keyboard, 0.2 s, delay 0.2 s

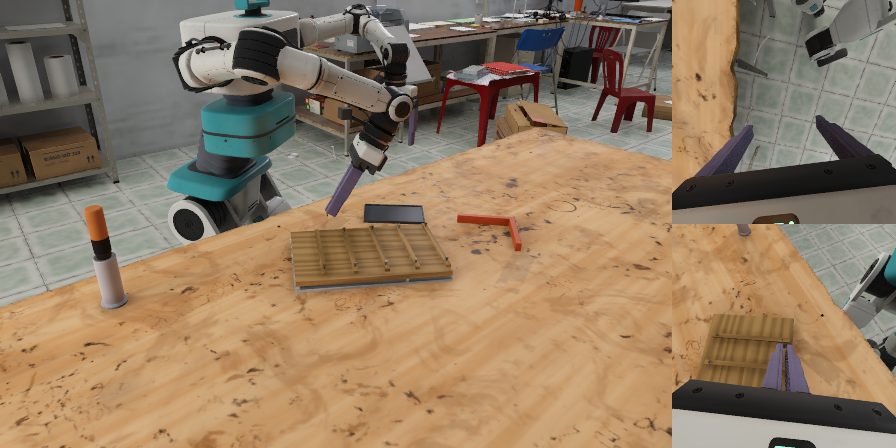R -9 497 1047, -49 86 -12, -7 10 99, 6. L 179 518 1612, 1 100 0, -84 0 55, 116. Base. Camera 580, 0 45 89, 100 0 0

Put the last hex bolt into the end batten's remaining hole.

R> a4 f10 s1 i1 q1 j1 x6
